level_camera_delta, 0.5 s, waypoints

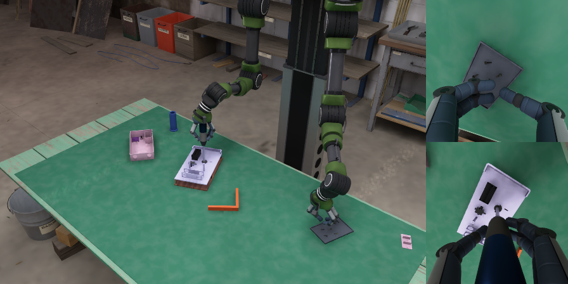R -60 1047 1634, 1 100 0, 95 -1 30, 26, tips 0 -21 144, 12 22 146, -12 21 146. L 432 1187 1212, 21 98 -1, -78 17 60, 6, tips 0 12 129, 12 -11 131, -12 -11 131. Base. Camera 1231, -1 55 84, 100 1 0

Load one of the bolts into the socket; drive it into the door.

R500502500500500500485t500519492i500483493m500486495 L500500500500500500499t500500500i500500500m500501500 B500500500
